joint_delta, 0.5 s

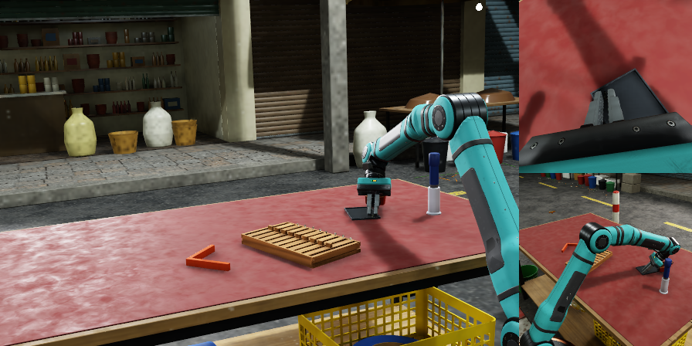R joints 18 30 83 19 102 28, 787 -155 19, -44 49 -75, 74 68 1, 10. Base. Camera -666 1140 532, 85 -50 -19, -52 -85 -5

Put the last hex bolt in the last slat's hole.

R500500500500500500496 B500500500
